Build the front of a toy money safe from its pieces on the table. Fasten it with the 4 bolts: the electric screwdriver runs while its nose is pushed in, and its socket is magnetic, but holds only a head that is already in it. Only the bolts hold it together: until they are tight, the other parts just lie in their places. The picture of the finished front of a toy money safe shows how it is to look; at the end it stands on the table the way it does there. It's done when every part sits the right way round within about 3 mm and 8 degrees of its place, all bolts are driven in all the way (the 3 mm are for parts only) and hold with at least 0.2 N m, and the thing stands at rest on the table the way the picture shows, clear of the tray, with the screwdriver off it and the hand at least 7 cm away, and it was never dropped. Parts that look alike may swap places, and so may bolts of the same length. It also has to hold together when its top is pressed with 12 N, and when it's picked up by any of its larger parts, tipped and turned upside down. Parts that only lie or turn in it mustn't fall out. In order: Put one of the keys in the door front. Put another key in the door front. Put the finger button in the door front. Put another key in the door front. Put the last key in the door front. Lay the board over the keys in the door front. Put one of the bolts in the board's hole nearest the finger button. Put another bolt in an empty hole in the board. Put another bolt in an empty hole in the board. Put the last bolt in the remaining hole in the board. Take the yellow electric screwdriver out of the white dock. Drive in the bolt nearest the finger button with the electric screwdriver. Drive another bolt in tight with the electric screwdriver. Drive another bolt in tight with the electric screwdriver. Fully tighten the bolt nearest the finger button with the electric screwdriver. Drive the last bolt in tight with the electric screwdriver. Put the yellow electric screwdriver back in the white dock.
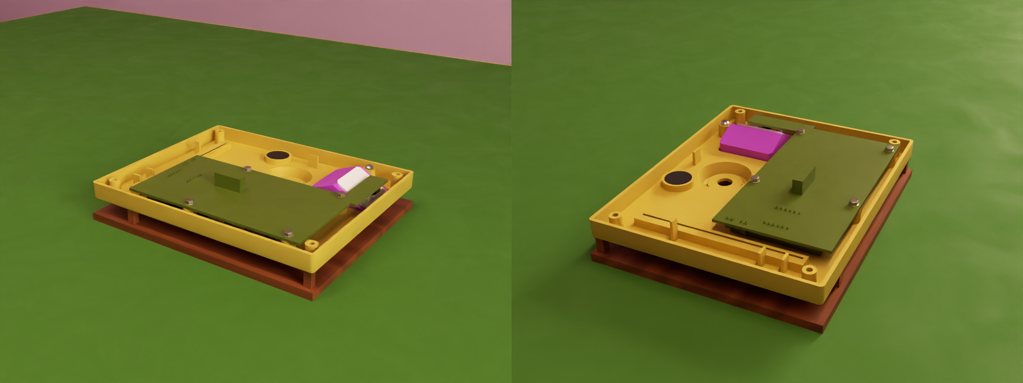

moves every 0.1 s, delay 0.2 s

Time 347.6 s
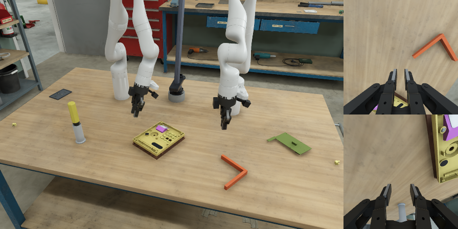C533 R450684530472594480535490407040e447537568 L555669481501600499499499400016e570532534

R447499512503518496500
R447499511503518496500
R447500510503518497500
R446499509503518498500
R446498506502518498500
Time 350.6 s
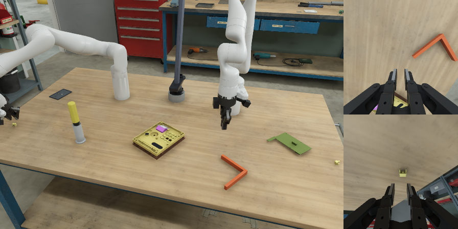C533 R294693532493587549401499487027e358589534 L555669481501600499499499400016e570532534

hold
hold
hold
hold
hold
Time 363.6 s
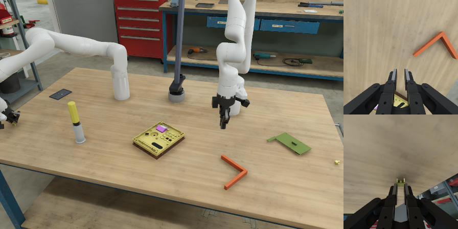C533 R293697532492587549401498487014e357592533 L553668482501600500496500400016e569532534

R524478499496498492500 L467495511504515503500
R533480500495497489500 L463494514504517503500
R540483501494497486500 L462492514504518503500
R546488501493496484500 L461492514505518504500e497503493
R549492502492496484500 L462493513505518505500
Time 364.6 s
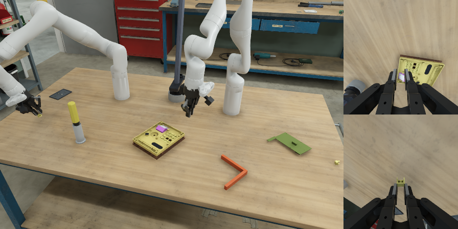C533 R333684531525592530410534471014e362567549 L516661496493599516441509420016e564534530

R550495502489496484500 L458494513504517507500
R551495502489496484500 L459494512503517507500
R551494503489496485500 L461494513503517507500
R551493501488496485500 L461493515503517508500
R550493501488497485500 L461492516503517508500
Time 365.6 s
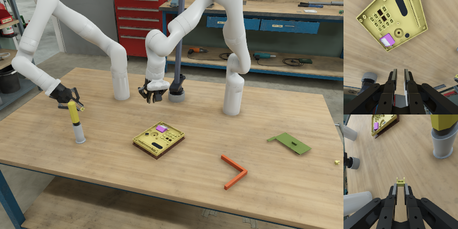C533 R387676532569573502443556439014e359556570 L474654511484593533404493472016e549543517

R552491503486498486500 L461494513502516510500e483517483
R553491503486499486500 L462495515502515510500
R553490502486499487500 L464496514502514510500
R549490501486500487500 L468499515502512508500
R543489500487500489500 L474504512501509506500
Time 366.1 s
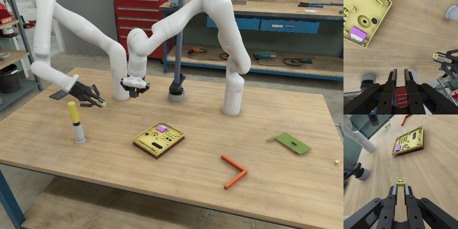C533 R415671533584553490459551424014e352559578 L453650519480589542403477501016e540551510

R536488498490500491500 L480506509500506505500
R530486495492500493500 L487507508500503504500
R521487494495501495500 L493507505500501502500
R512489494497501497500 L497505503
R506492495
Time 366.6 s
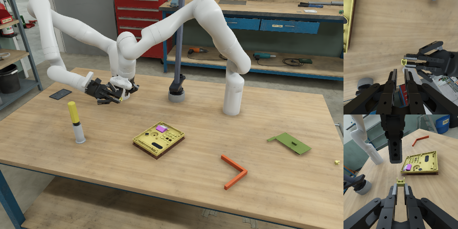C533 R435664532592535482468541415014e343568581 L442653525478586546406468514016e532558507

R501495497499500499500
R500498498
hold
R500500500
hold
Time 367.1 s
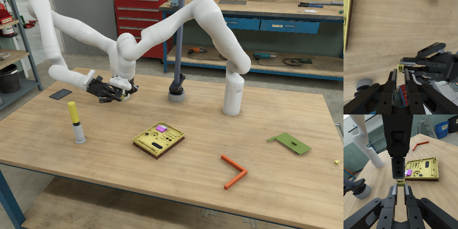C533 R437661530592533481468540414014e343568581 L442653526477586546406468513016e531558507

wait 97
L500501499500501500500
L500501499500502500500
L500502498499502500500
L499502498499502501500
L499504500499502501500
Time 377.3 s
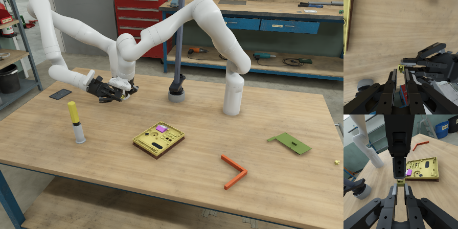C533 R437661530592533481468540414014e343568581 L442654525478586546406468515016e531559507

L499505501
L499505503
L499504502500500500484
hold
hold
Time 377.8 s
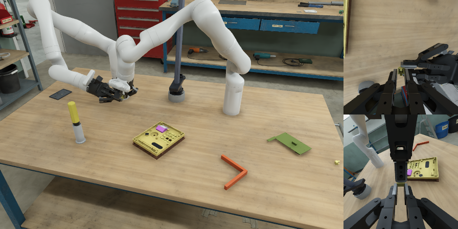C533 R437661530592533481468540414014e343568581 L441656526478586545407468517016e530560507

hold
L500500500
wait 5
Le495497509
hold
hold
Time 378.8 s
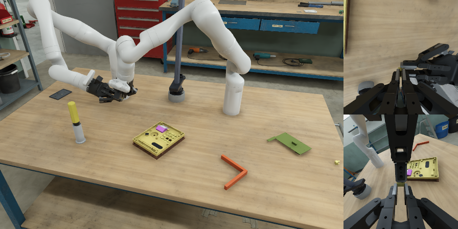C533 R437661530592533481468540414014e343568581 L441656526478586545407467517004e530560506

hold
hold
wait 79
R500500500500500500515
R500500500500500500512
hold
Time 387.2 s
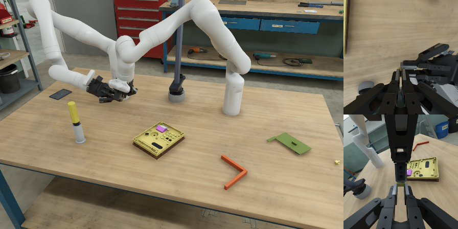C533 R437661530592533481468540414014e343568581 L441656526478586545407468517004e529559509

hold
hold
R497498500 L500497498
R492496501 L502494496500500499500
R487496502500500501500 L506493494500498498500
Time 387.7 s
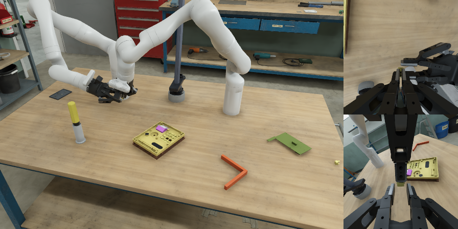C533 R437661530592533481468540414026e343568581 L441656526478586545407468517004e529559509

R483496503501500502500 L510496492499496497500
R477496503501500505500 L515499490498494495500
R473497503501500508500 L519501488498492494500
R473499502502500511500 L522506487497489492500
R472503501503500513490 L525511486496487490500
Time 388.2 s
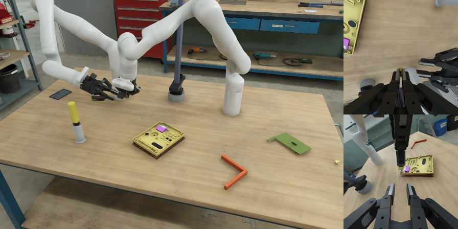C533 R428659531590538481466539414026e346562586 L446654522480588542404473511004e531557510

R472505500503499516500 L526514486495486490500
R472506499503499517500 L526516485495485490500
R472506498503500518500 L526515485495485491500
R472507498503500518500 L527513486495485491500
R473507498503499519500 L526513487494484492500
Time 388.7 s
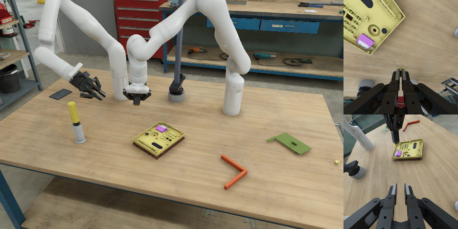C533 R413661532577562483456533416016e361549589 L459661514486594532401490487004e535551515

R473507499503500519500 L526515487494484492500
R473505500503500518500 L526514487494485492500
R471505500503500518500 L526514487494484493500
R472505499503500519500 L526514487493484493500
R473505499503500519500 L528514486493484493500
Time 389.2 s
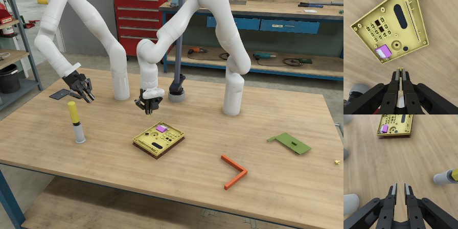C533 R398665531553584488447521418016e376539589 L473669507493598519409501460004e536547521

R474505500503500519500 L527514486493484494500
R474505500503500519500 L526516486493485495500
R474505498503500518500 L522518489494487496500
R474505497503499517500 L518519490495489497500
R478504498503499515500 L513520492496492497500
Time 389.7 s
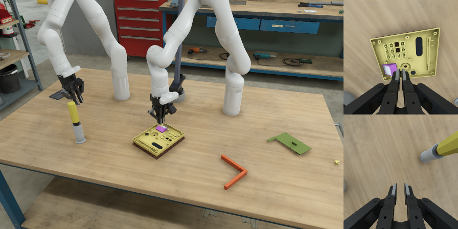C533 R384668531522597493442507419016e389534587 L487677499499600506425503434004e536544527

R483503499502500513500 L510521495497494498500
R489502501501500509500 L506517498
R493500501501500506500 L503513499499499500500
R497500501 L501509500
L500506501
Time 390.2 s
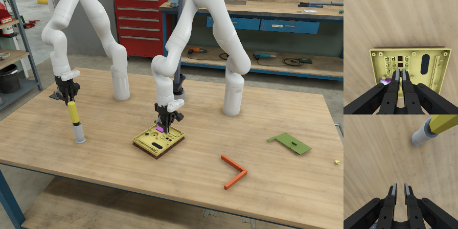C533 R374670531501600497442498418016e395533584 L493687496502600501433502426004e532547527

hold
hold
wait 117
L500502500
L500504501500499501500
L501507501
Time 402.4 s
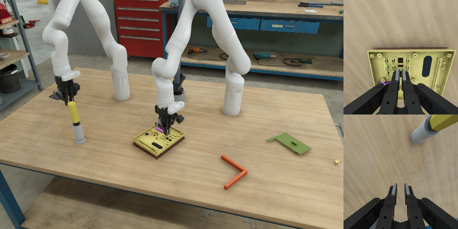C533 R374670531499600497442497418016e396533583 L493689496502600501433502426004e531548526

L500507500
L501507500
L500505500
L500503500
hold
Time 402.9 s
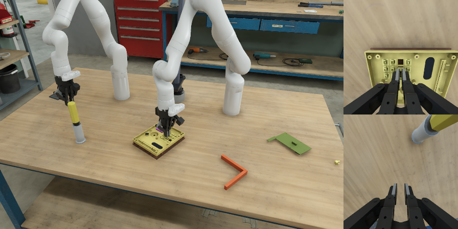C533 R374670531499600497442497418016e396533583 L493692496501600501433501425004e529549525

hold
hold
hold
Le497500505
hold
hold
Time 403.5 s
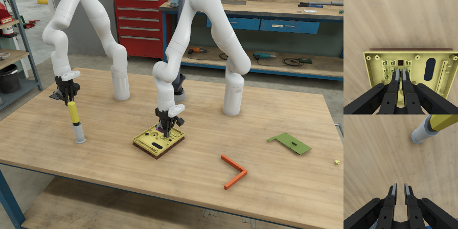C533 R374670531499600497442497418016e396533583 L493693496501600501434501425004e529550524

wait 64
L500501500
hold
L500502500
L500501500499500500514
L500501500499500500506
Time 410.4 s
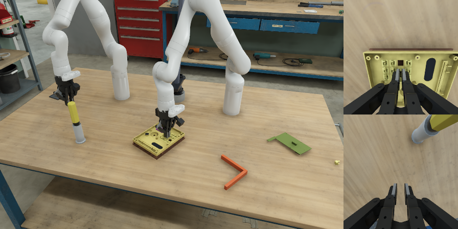C533 R374670531499600497442497418016e396533583 L493693496501600501433501425004e528550525

L500500500500500500500
hold
hold
hold
hold
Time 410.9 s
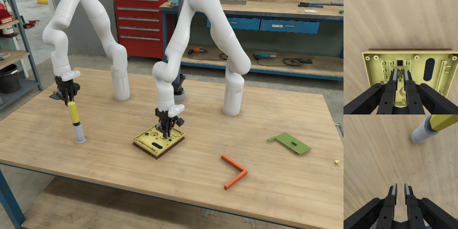C533 R374670531499600497442497418016e396533583 L493693496501600500433501425012e528550526

hold
hold
hold
Le496501504
hold
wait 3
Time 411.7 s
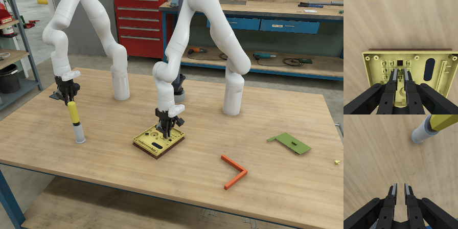C533 R374670531499600497442497418016e396533583 L493693496501600500433501425012e527550527

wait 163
L501499501
L501496501
L502490499500501500500
L503484497500502500500
L509482494500504501500
L517483492500507501500
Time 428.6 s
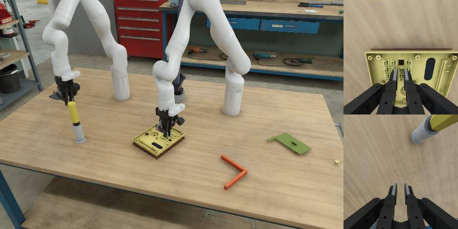C533 R374670531499600497442497418016e396533583 L493691496501600500433501426012e528549528

L527487487500510502500
L534492485500513502504
L539497482500514502500e534492484
L538498483500515503500
L539499482499515502500
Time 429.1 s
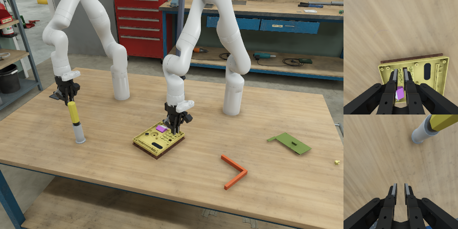C533 R374670531499600497442497418016e396533583 L504684491499600500423499437012e540543526

L538499483499515502500
L539500484499514502500
L540499484499514503500
L538498485499514503500
L538499486499514502500
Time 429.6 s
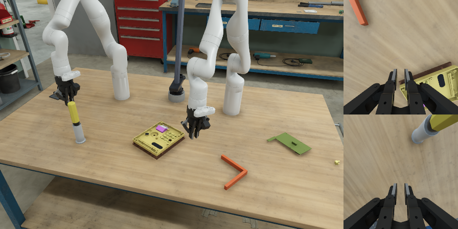C533 R374670531499600497442497418016e396533583 L525683481495600499408495461016e557540519

L538500486499514502500
L539501486499514502500
L538502487499514502500
L537502489498514502500
L537500488498514503500
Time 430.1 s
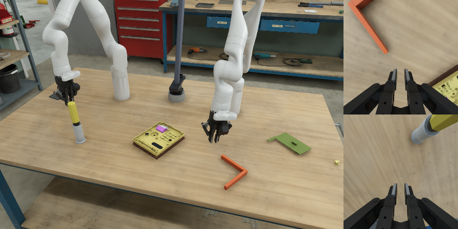C533 R374670531499600497442497418016e396533583 L544683474491600499402491484016e575539515

L537499488498514503500
L538499487498515502500
L540500487498515502500
L542502488498515503500
L543503489498515503500e542510499
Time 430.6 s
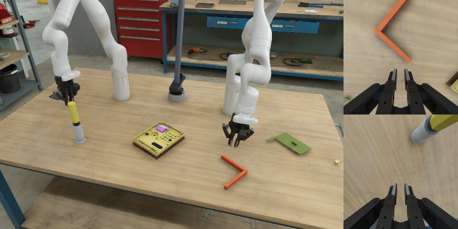C533 R374670531499600497442497418016e396533583 L566683467486599498402487514016e592540513

L544502491497515502500
L545502491497515502500
L544502493497515503500
L545502493497515503500
L546501494497516503500
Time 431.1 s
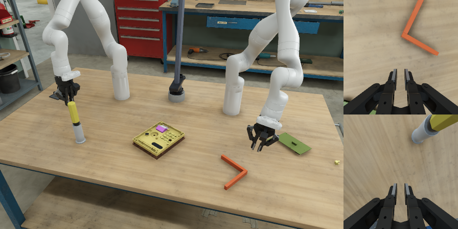C533 R374670531499600497442497418016e396533583 L589684461482598498410484542016e612545513

L548499495496517503500
L549498496496517503500
L549499497496517502500
L550500498496517502500
L552501498495517503500
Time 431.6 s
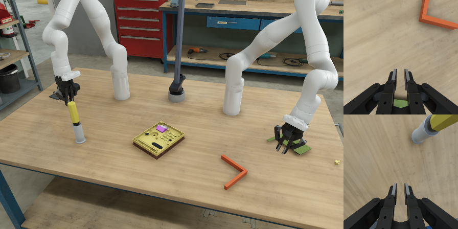C533 R374670531499600497442497418016e396533583 L614683458476597498428484568016e633552518

L552502498495517503500
L551502498495517503500
L551501498495517503500
L552502501495517502500
L550504502495517502500
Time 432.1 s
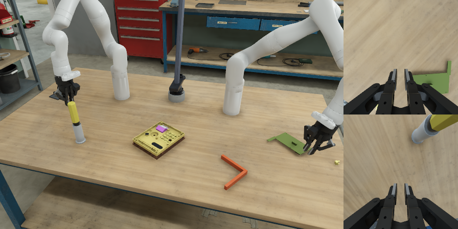C533 R374670531499600497442497418016e396533583 L642683457471596497454489588016e651564524

L550507502495517502500e528536504
L546511502495515502500
L540514501496513502500
L531515499497511502500
L523513499498508501500
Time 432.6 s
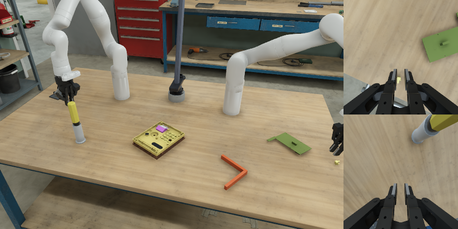C533 R374670531499600497442497418016e396533583 L667685457467594498481496598016e666581527

L513511499498505500500
L505508498
L502505499
hold
L500500500
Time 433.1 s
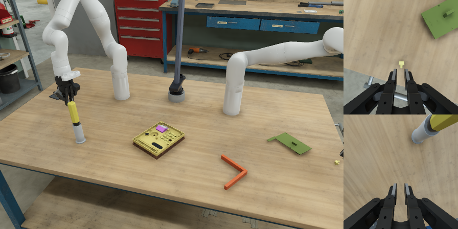C533 R374670531499600497442497418016e396533583 L680692458464593498497501600016e671593524

hold
hold
hold
hold
hold
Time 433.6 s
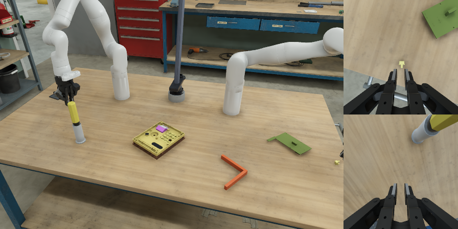C533 R374670531499600497442497418016e396533583 L680693457465593498496501600016e671593524

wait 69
L500501500
L499503501500501501500
L498508502
L498512501
L499511501
L499508501501500500484
hold
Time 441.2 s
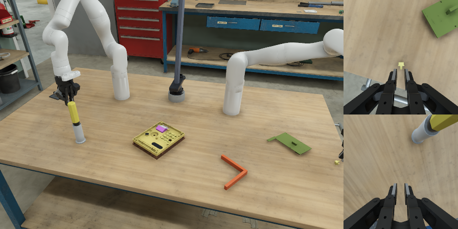C533 R374670531499600497442497418016e396533583 L679695458464593498497501600016e671595524

L500501499
hold
hold
hold
hold
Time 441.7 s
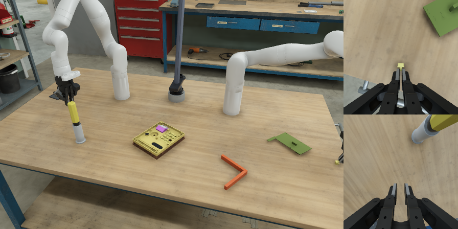C533 R374670531499600497442497418016e396533583 L679698458464593499497500600004e672596523

hold
hold
hold
Le495493496
Le495494496
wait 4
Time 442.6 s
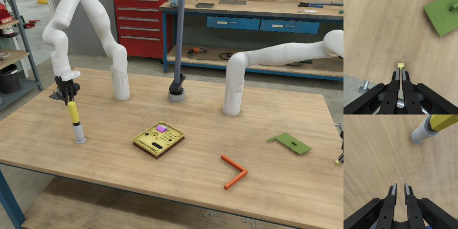C533 R374670531499600497442497418016e396533583 L679698458464593499497500600004e670594522

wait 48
L500498500
L500495501
L497489502500499500500
L493485503501498500500
L486481503503495501500
L479478504506493502500
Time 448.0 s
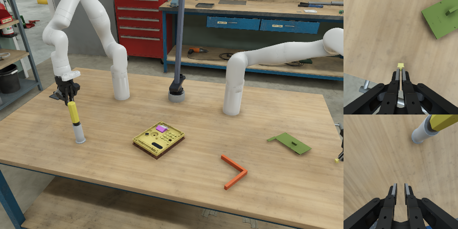C533 R374670531499600497442497418016e396533583 L678695459464593499496500600004e670593523

L470480506508490502500
L463484507510488502500
L457490508511487503500
L455493507511486503500
L454496506511485502500
